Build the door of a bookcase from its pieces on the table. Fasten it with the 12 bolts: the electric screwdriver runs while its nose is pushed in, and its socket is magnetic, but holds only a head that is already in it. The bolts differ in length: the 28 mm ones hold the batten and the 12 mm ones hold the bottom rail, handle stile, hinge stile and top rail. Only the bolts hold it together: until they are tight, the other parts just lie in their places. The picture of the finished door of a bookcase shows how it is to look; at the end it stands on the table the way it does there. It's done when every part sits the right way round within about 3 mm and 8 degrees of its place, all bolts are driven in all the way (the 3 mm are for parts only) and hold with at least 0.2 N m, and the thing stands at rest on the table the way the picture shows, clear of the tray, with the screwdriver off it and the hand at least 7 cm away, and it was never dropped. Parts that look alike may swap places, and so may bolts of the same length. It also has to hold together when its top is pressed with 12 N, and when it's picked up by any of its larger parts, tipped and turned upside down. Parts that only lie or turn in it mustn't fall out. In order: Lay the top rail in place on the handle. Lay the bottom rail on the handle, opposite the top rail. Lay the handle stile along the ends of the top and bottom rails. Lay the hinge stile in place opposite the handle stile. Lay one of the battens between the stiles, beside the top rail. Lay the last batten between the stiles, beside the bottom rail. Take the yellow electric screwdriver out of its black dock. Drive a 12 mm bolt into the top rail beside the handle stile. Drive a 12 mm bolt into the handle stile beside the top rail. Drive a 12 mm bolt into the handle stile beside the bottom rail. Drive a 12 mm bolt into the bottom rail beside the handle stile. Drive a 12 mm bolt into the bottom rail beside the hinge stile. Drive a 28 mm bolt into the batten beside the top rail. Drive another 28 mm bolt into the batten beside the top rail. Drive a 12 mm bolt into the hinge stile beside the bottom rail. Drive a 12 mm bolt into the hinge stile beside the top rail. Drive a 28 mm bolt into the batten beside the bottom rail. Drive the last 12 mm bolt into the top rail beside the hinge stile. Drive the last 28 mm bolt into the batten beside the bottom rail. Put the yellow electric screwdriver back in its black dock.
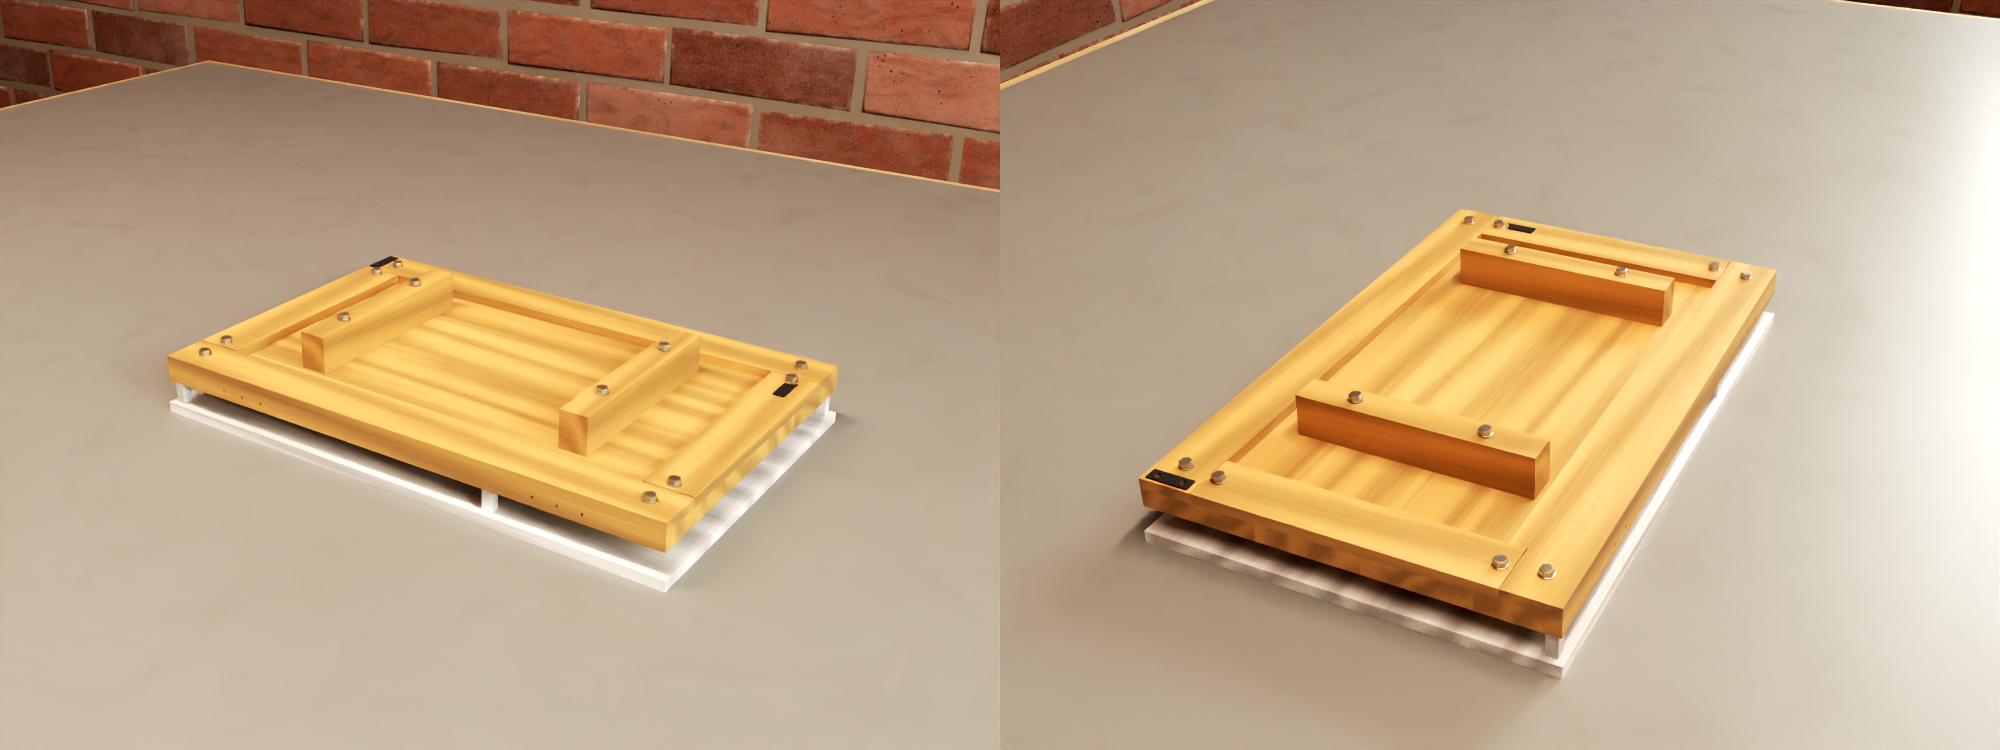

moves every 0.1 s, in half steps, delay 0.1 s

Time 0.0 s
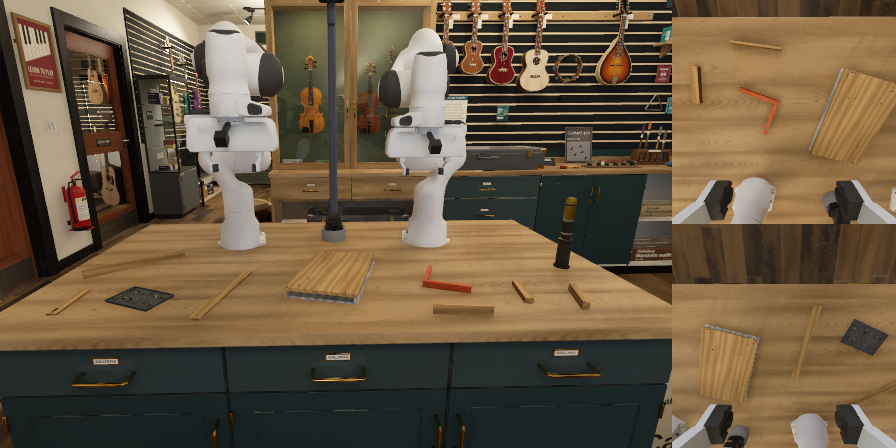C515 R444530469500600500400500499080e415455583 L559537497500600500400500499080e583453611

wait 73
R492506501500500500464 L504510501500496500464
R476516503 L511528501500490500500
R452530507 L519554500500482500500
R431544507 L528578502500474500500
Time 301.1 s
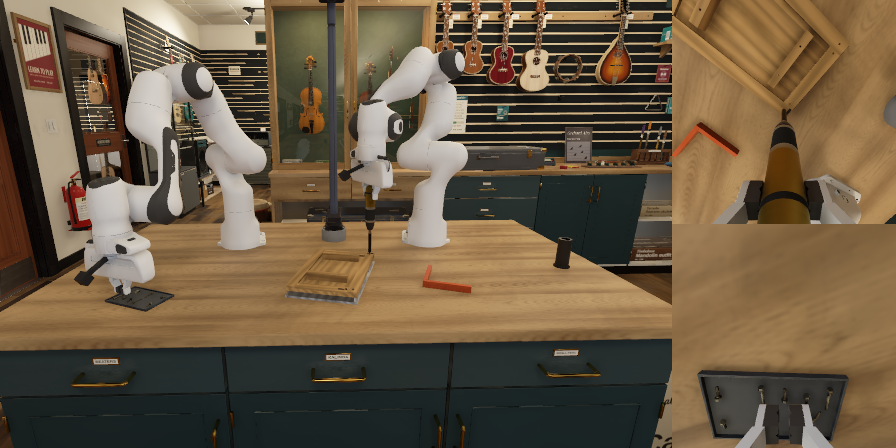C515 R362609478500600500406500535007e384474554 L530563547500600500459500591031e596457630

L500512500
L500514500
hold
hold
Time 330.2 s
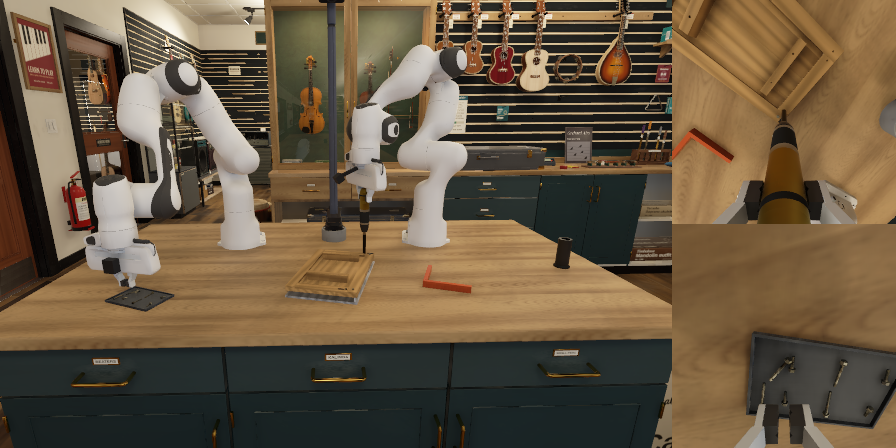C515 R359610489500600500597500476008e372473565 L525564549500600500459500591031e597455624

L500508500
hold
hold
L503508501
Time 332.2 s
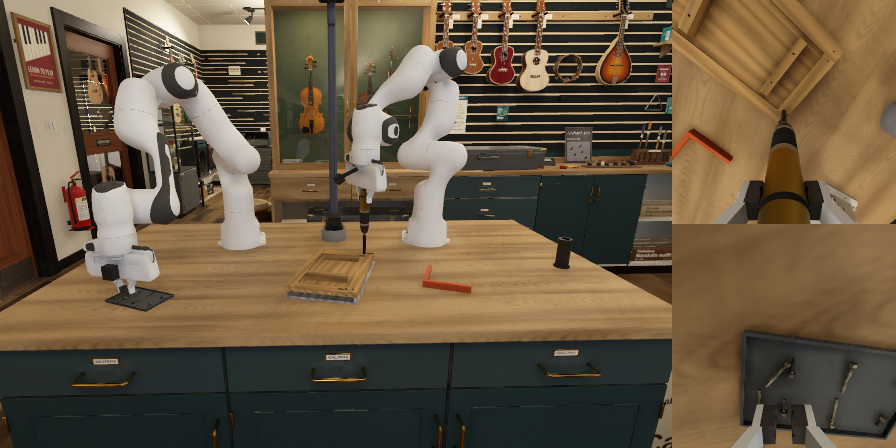C515 R359615487500600500597500475011e370478560 L525565549500600500458500591031e596455624

R500510500
hold
R500502500 L500510500
hold
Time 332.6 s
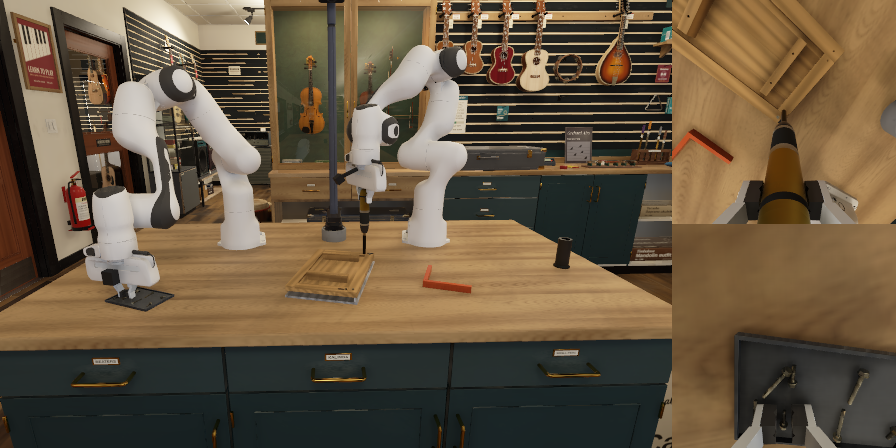C515 R359617487500600500597500475011e370478560 L525565549500600500459500591031e596455624

hold
L503510501
hold
hold
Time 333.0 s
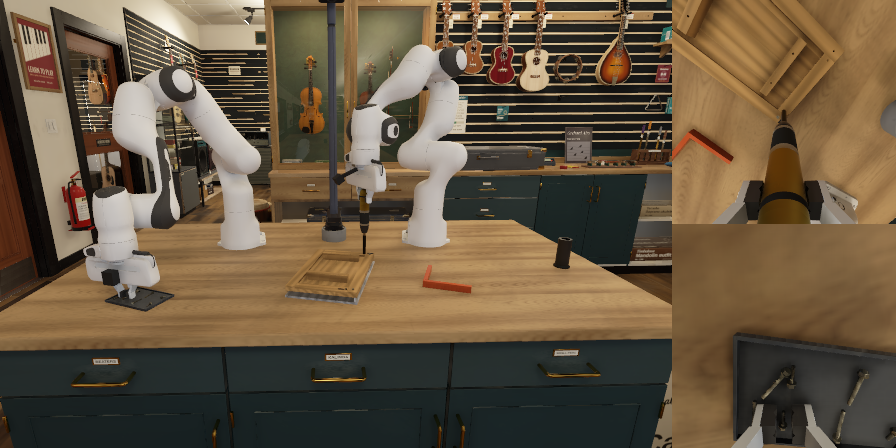C515 R359617487500600500597500475011e370478560 L525565549500600500459500591031e596455624

hold
hold
hold
R500502500 L501510502500492500500
L501504502500486500500
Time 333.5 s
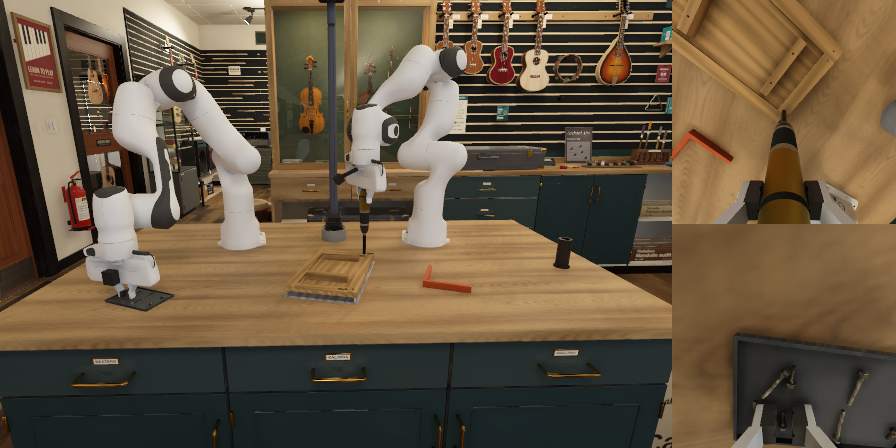C515 R359617487500600500597500475011e370478559 L525565549500600500458500591031e596455624

L503476501500490500500
R500500500500500500489 L503446501
L500450500
L497468499
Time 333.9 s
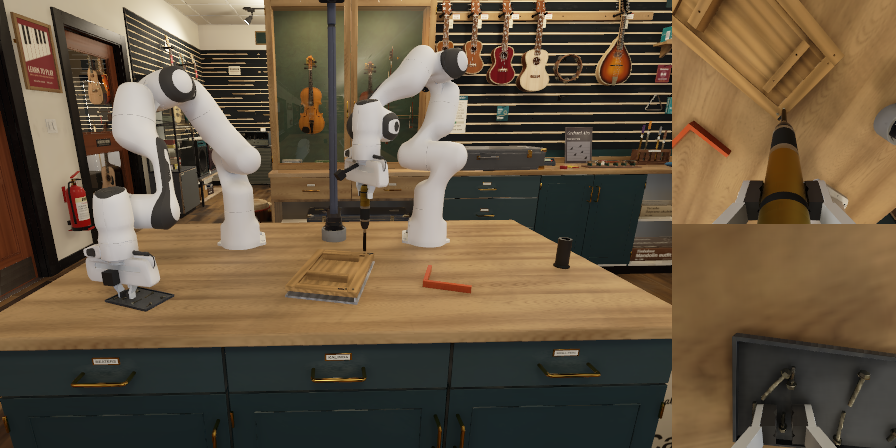C515 R359617487500600500597500475010e369479559 L525558549499600500453500588031e600457629

L500488500
hold
hold
hold
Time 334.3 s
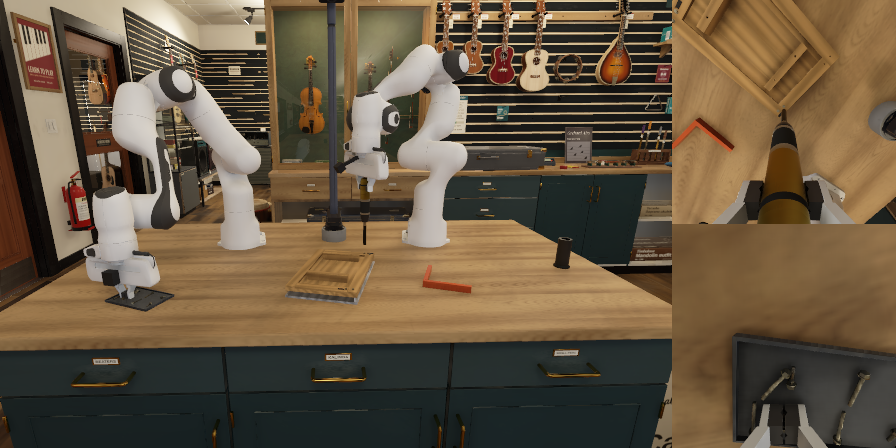C515 R359617487500600500597500475002e370479559 L525556549500600500453500588031e600457630

hold
hold
Re491502505
hold
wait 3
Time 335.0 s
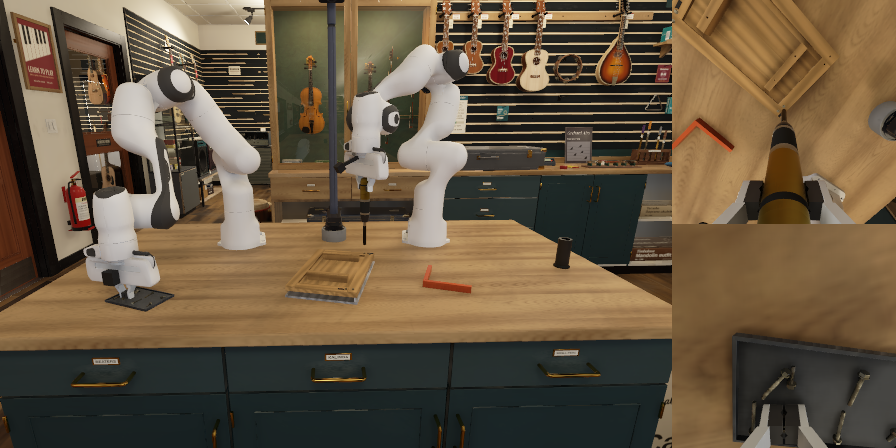C515 R359617487500600500597500475002e368479560 L525556549500600500453500588031e600457629

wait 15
R503490501500504500500 L488494495
R509472503501510497500 L472486490
R523458505505530490500 L448478483
R537456511511556482500 L425472474498502501500
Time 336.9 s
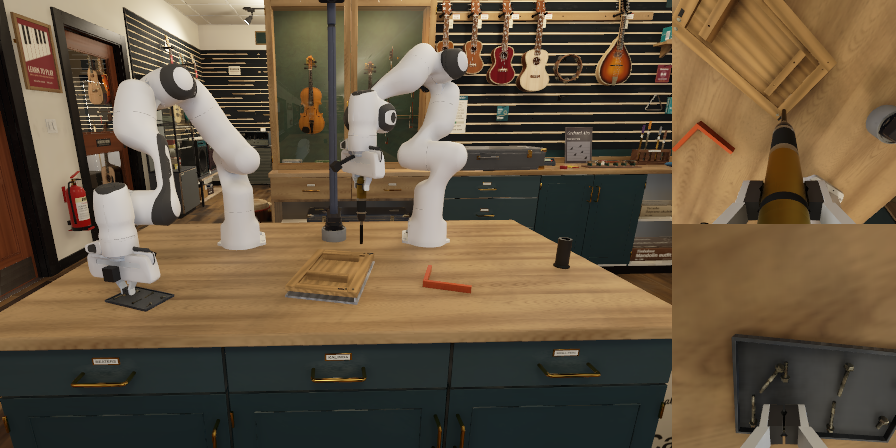C515 R362612488503600501593498464002e370475563 L519553547500600500453500588031e597456626

R552460519518576478500 L410468468
R559462521522584478500 L408464466501502502500
R562466522527584479500 L408464466501502502500
R562468522531584478500 L406466469501504502500
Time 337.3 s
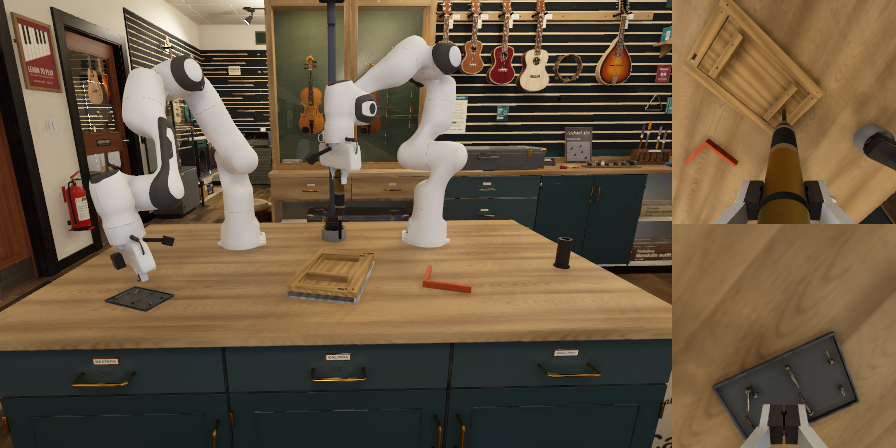C515 R375603493524597509549496413002e376469567 L497546539500600500454500589031e586453612

R564472522535584478500 L405466471
R566474523540582481500 L403464472499502503500
R569478524547578483500 L402462470499502503500
R566478523550576484500 L404460468
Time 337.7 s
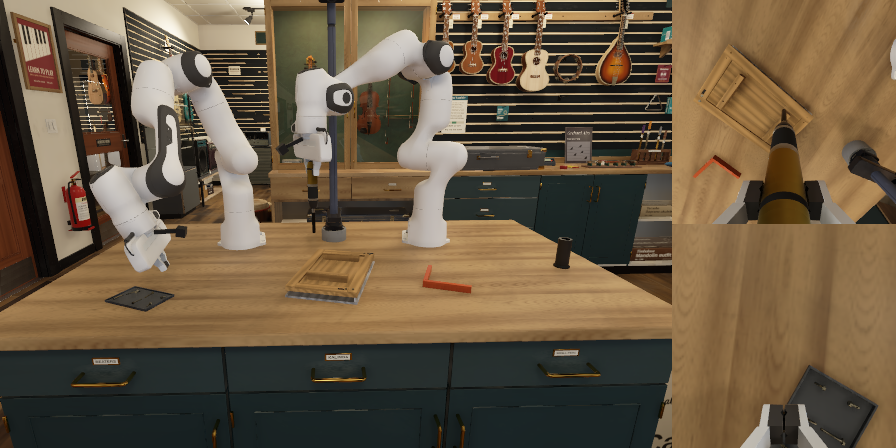C515 R389598498544588517491523403002e381466569 L477538533500600500456500590031e576454598

R569482524554574485500 L406460467500502500500
R569482524557572488500 L406464467500504500500
R569484524560570490500 L406468469
R568486523564568490500 L411470470499502503500
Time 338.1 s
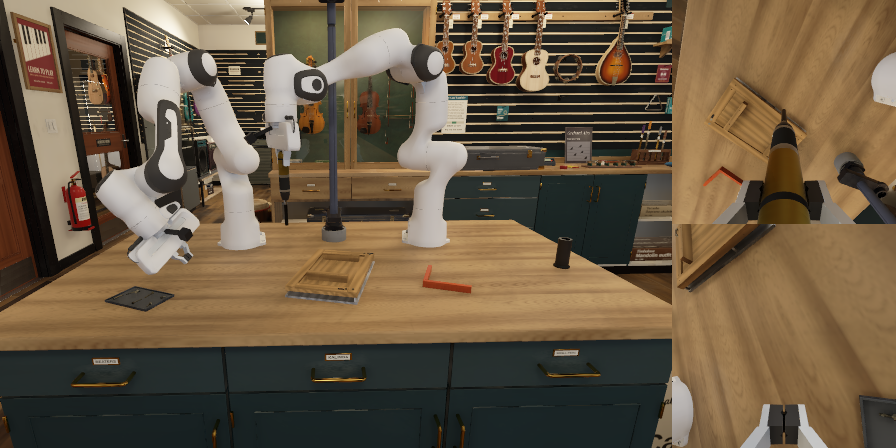C515 R402595503559577523453556432002e385465569 L459531527500600500457500591031e564461582

R568486523568564491500 L424478472
R569484524571560492500 L442490474
R570482524574556495500 L464502478501502502500
R571484526577552497500 L483508485
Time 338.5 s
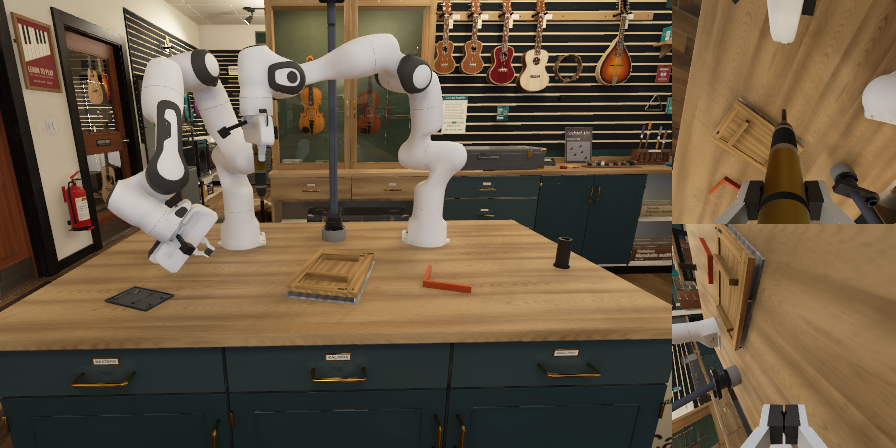C515 R417591508574561528438578496002e386465567 L446529521500600500458500591031e554468574

R570484524578546496500 L495506491
R566482523580544496500e491510486
R564480524584540499500
R566482523584534501500 L502498499
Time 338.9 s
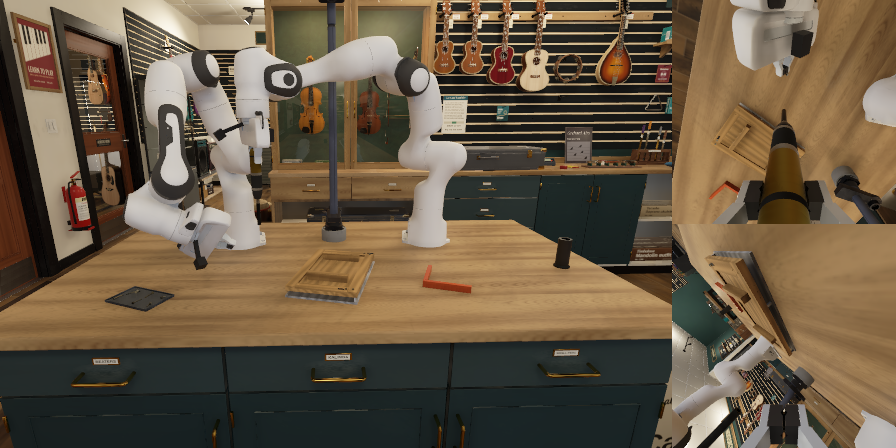C515 R433587513586539532450555566002e386467564 L446530520499600500459500591031e554469573

R564484522582528499500
R554484519573522500500
R543486516561516500500
R533490513550512499500
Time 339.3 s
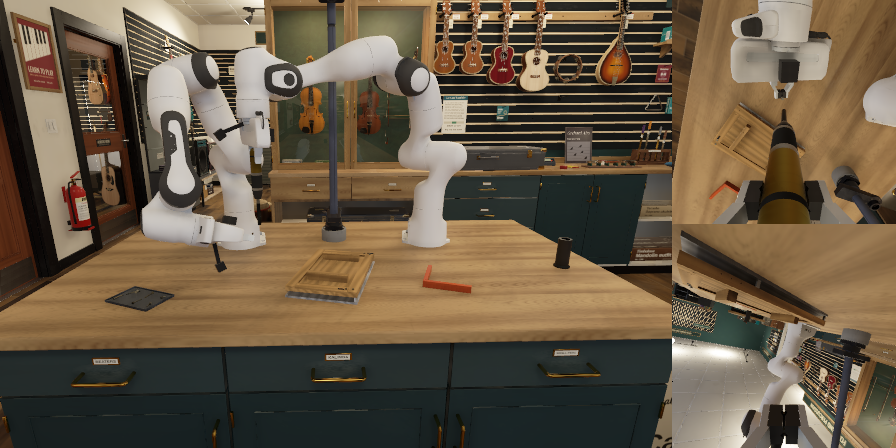C515 R444584517591522535462513592002e387469560 L446530520499600500459500591031e554469573

R524496509535508499500
R514498506521504500500
R508498504508502499500
hold
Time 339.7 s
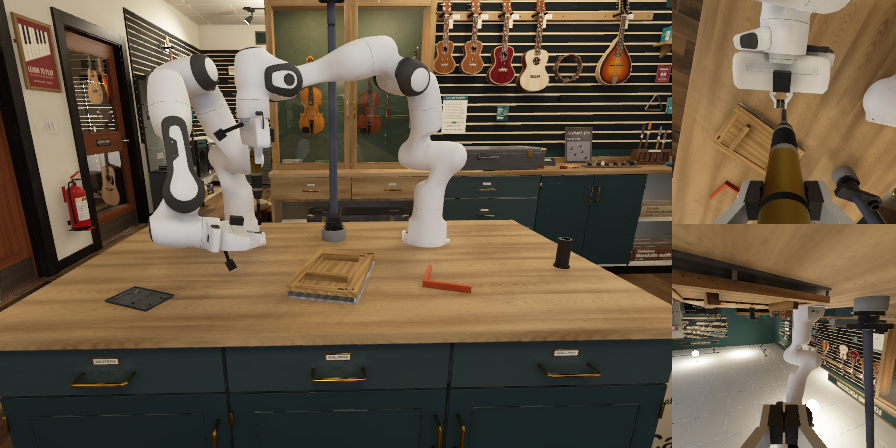C515 R447583518592517535465500594002e386470558 L446530520499600500459500591031e554469573

R502500499500500500500
hold
R500500500
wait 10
L505506494
L509514489
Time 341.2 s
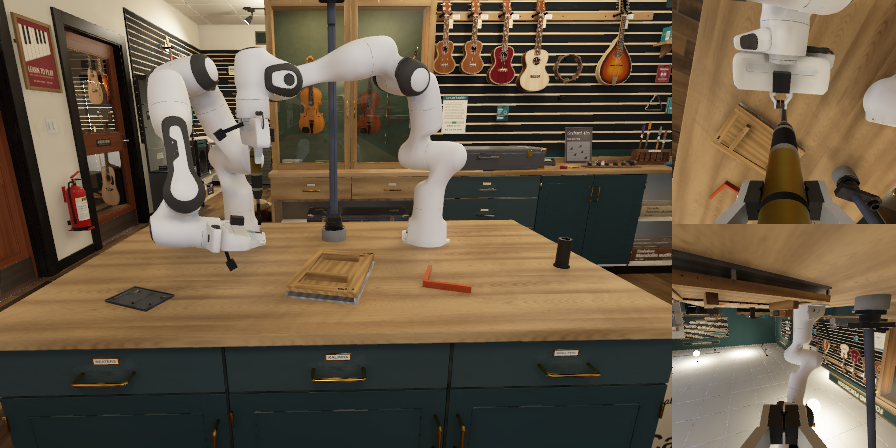C515 R447583518592517535465500594002e386470558 L446530520499600500459500591031e554469573

L509518489
L505514494
L502510499
L500506500
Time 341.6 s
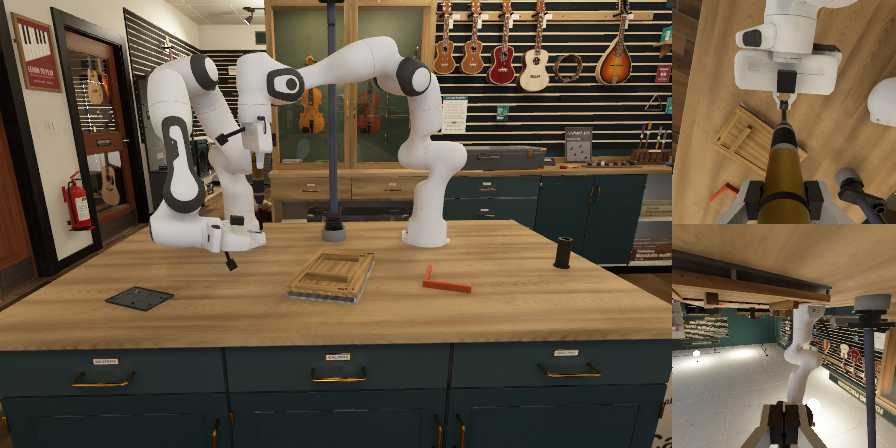C515 R447584518592517535465500594002e386470558 L447534518499600500459499591031e554469572

R500498500
hold
L500504500
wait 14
L500502500
L499498498
hold
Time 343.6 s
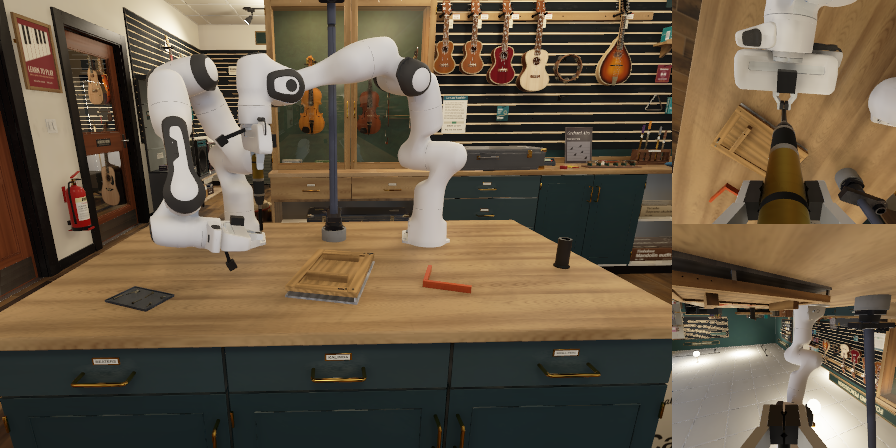C515 R447583518592517535465500594002e386470558 L447534518499600500459499591031e554469572

L497502499
L500504500
hold
L500502500
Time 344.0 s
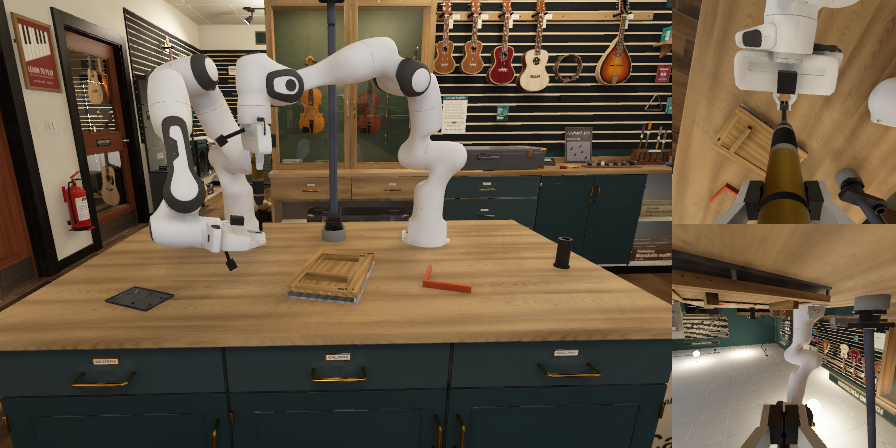C515 R447584518592517535465500594002e386470558 L447534518499600500459499591031e554469572

hold
hold
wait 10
L502500499
L502496499
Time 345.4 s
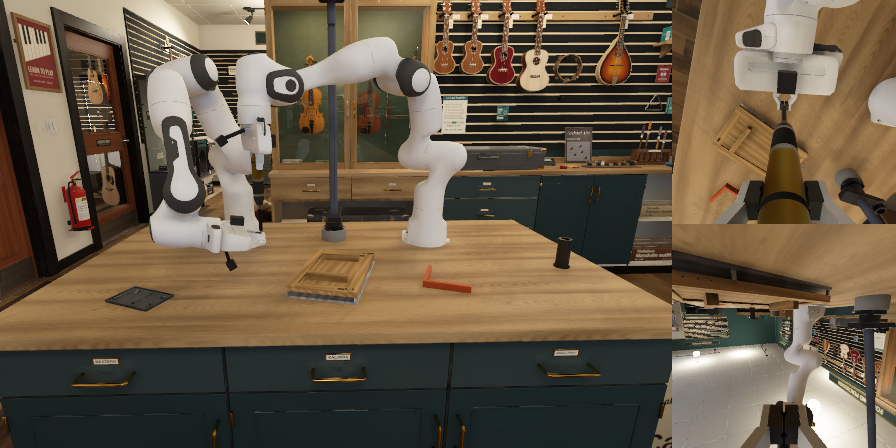C515 R447584518592517535465500594002e386470558 L447534518499600500459500591031e554469572

hold
L500500500
L500504500
hold
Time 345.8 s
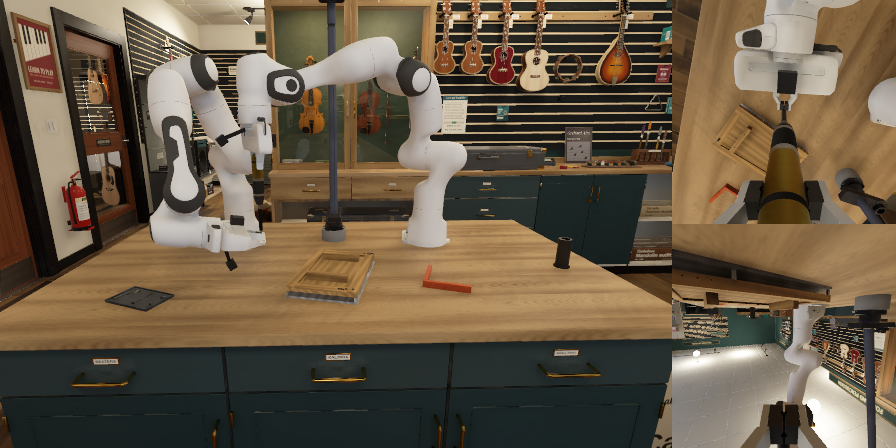C515 R447584518592517535465500594002e386470558 L447534518499600500459499591031e554469572

hold
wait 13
L500508500
L500512500
L500514500
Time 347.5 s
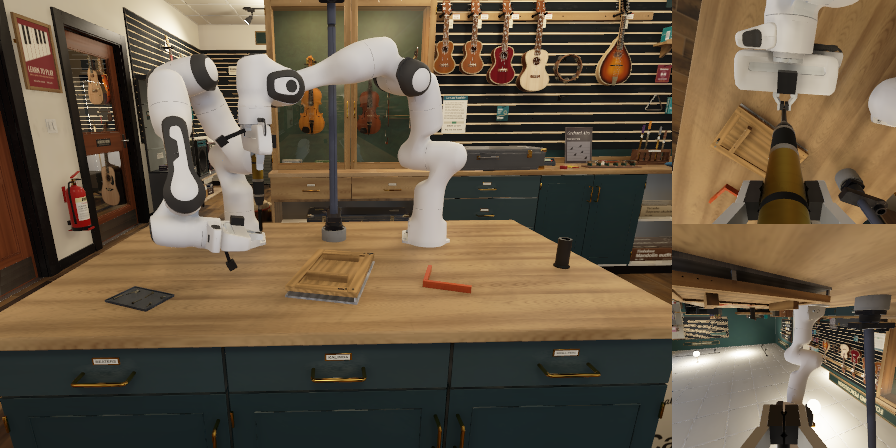C515 R447584518592517535465500594001e386470558 L447535518499600500459499591031e554469572

L502512499
hold
hold
L500502500
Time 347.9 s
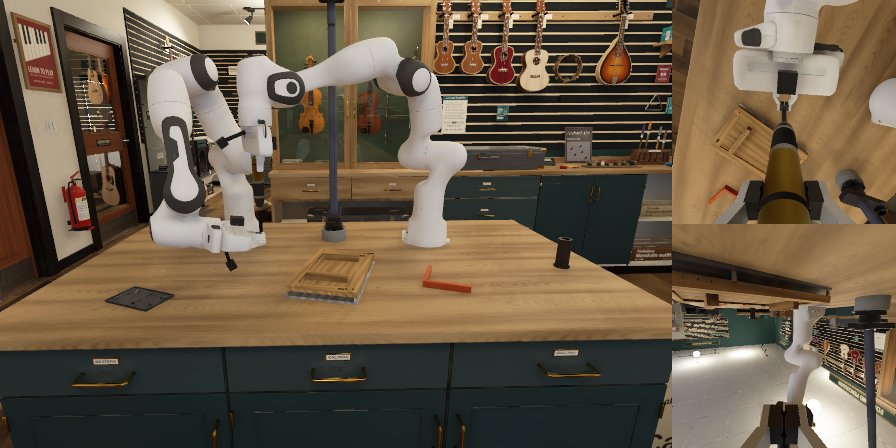C515 R447584518592517534465500594002e386470558 L447536518499600500459499591031e554469572

L500498500
hold
L500500500
hold
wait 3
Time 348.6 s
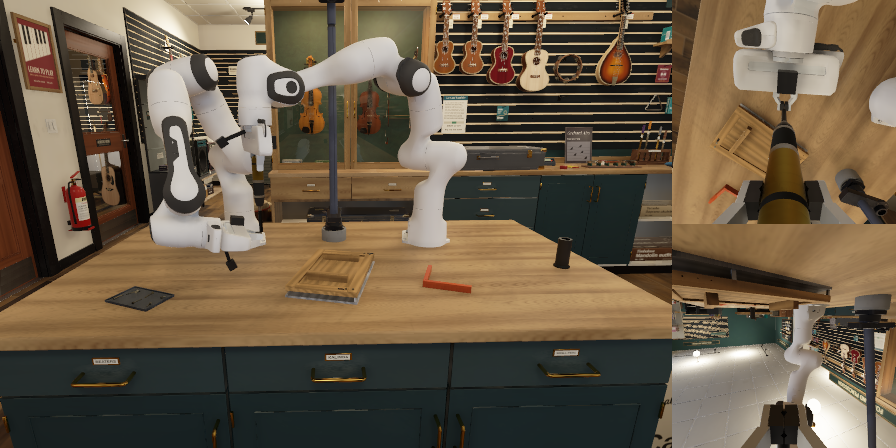C515 R447583518592517535465500594001e386470558 L447535518499600500459499591031e554469572

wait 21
L500498500
R500500500500500500515 L500496500
hold
hold
hold
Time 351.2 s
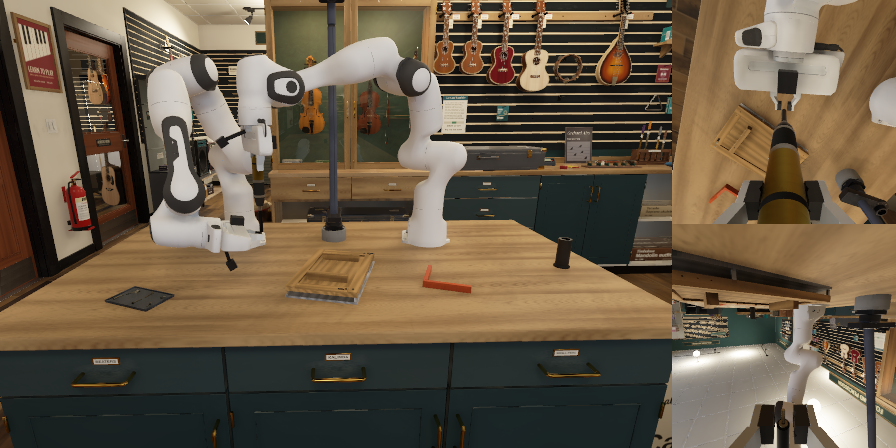C515 R447583518592517535465500594016e386470558 L447535518499600500459500591031e554469572

R497500499 L501496502
R483500493 L514494506
R464500486499500503500 L530494514
R447506479490498509500 L544502526
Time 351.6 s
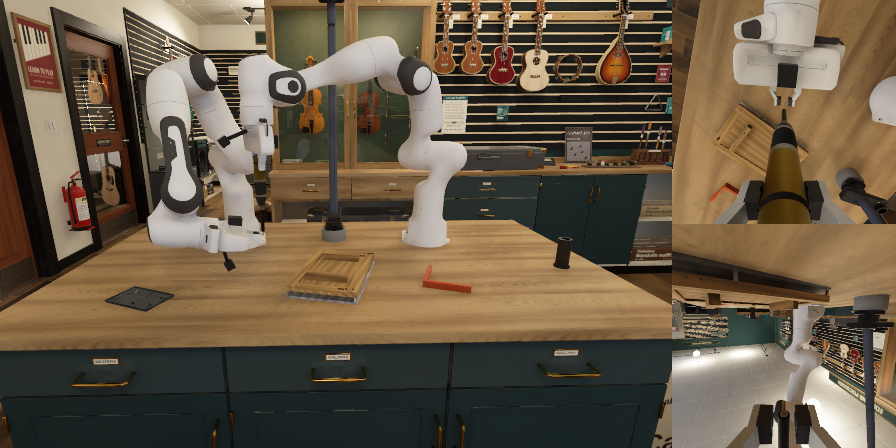C515 R443583517592518535465500594016e385471558 L450534519499600500459500591031e557467574

R435512474480496517500 L553512540
R423520470467492527500 L564520555
R412528467455488537493 L572526568
R409532464451484543500 L579530570
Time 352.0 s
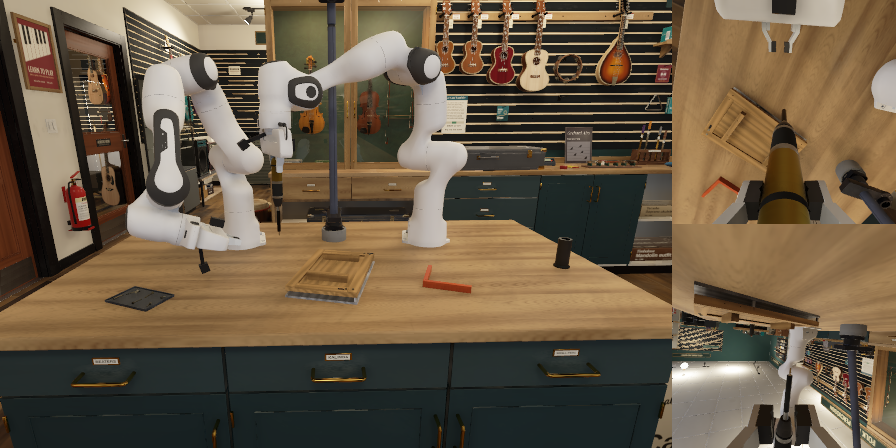C515 R427588511585542533458514590016e387467562 L463539531498600500459500591031e567459586

R406534461451482545500 L580530567
R406534461454478546500 L578530568
R405532459455476550500e511488515 L574532569
R405532457457474551500 L567534567
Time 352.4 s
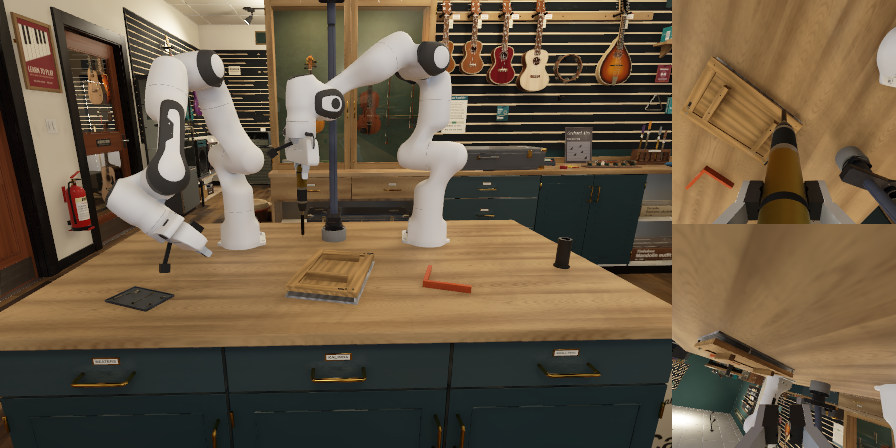C515 R404596501557579522436526572008e390464566 L482547547498600500459500591031e577454603

R402532455459472551500 L560532558
R401530458464470551500 L550534545
R403526459468468552500 L537536530
R413524463473470548500 L522530516
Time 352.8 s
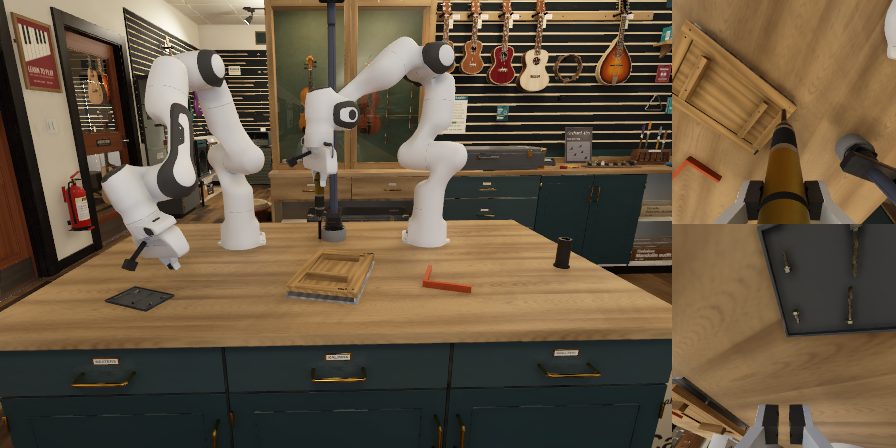C515 R383601492521597509414514549008e390465565 L491555556499600500459500591031e584453612

R427524469477476541500 L509518510
R448528476484482530500 L504508505
R470534484490488522500
R487530493493494513500
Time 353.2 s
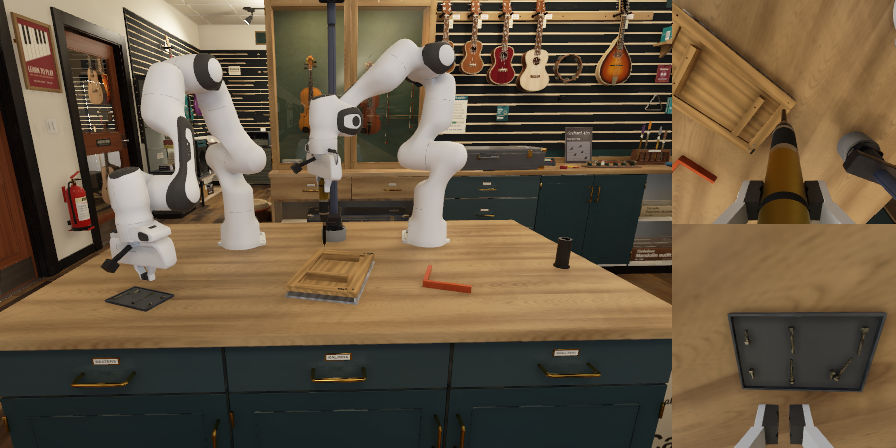C515 R373606488502600501408502538008e390468559 L492557556499600500459500591031e584453612

R497524499497498505500
R501514502
hold
hold
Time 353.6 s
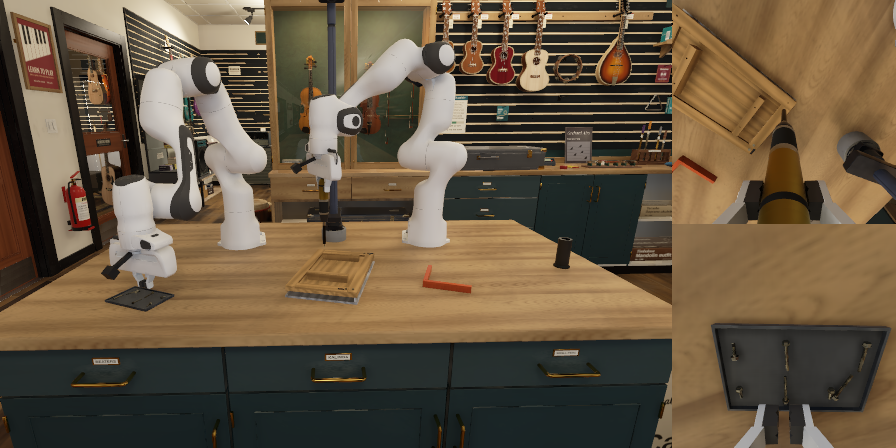C515 R373610488500600500407500537008e389470557 L492557556499600500459500591031e584453612

R500500500
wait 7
L503502501
L505510503
L506514505
L505512503
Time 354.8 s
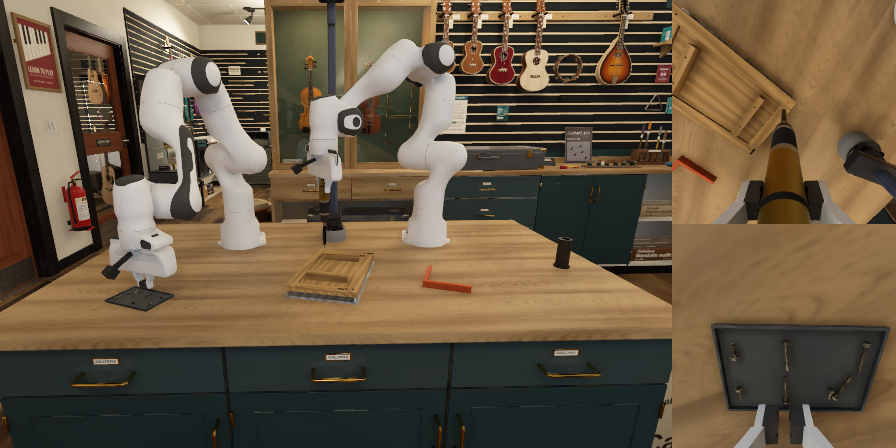C515 R373610488500600500407500537008e389470557 L493559557499600500459500591031e584453612

L503508501
L500504500
L500504500
L500504500
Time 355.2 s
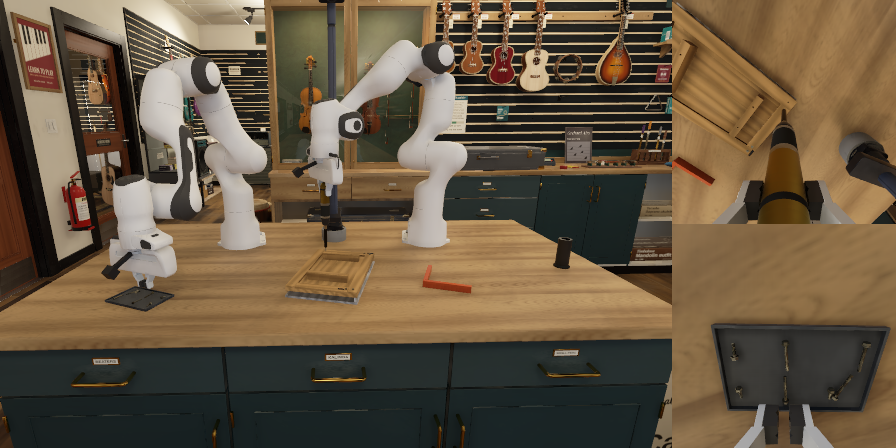C515 R373610488500600500407500537008e389470557 L493561557499600500459500591031e583453612

hold
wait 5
L500500500
hold
L500500500
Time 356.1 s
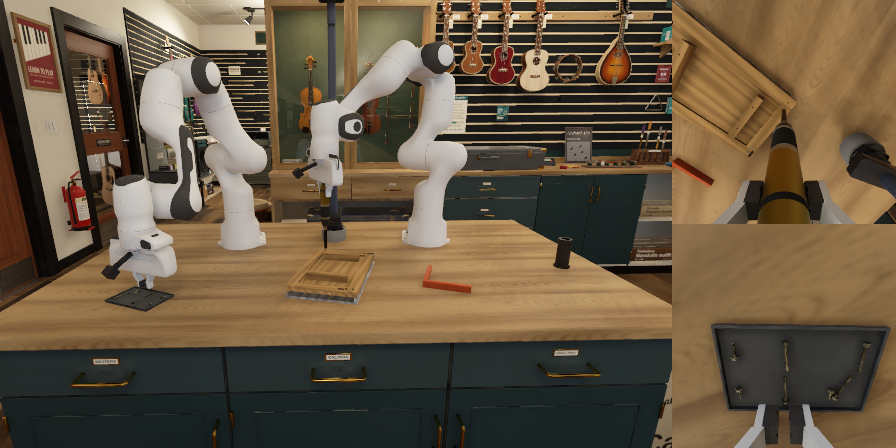C515 R373610488500600500407500537008e389470557 L493561557499600500459500591031e583453611

L500500500
hold
hold
hold
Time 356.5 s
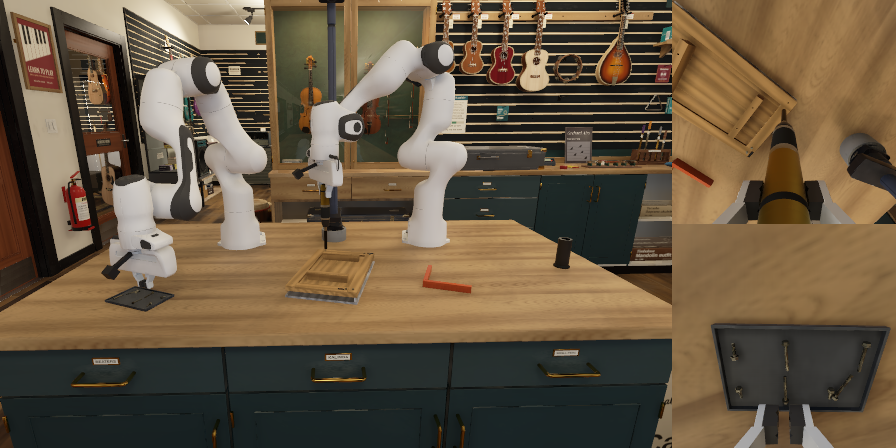C515 R373610488500600500407500537008e389470557 L493562557499600500459500591031e583453611

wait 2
L500500500
L500504500
L500510500
L500512500
L500512500
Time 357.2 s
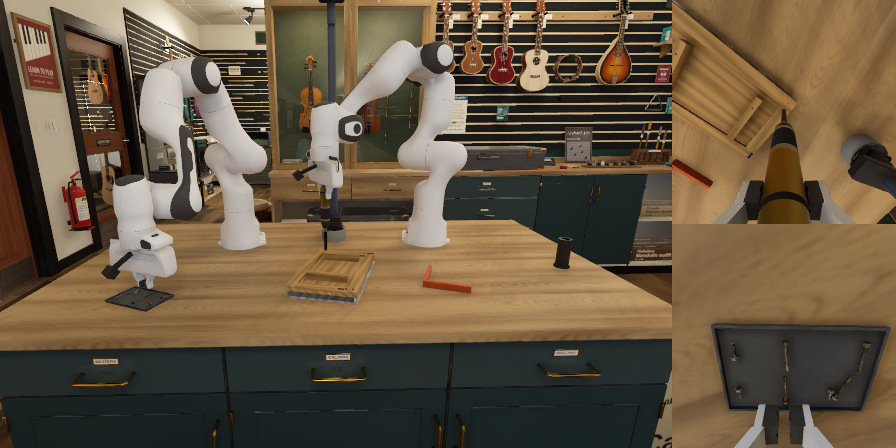C515 R373610488500600500407500537008e389470557 L493563557499600500459500591031e582453610

hold
hold
hold
L503508501
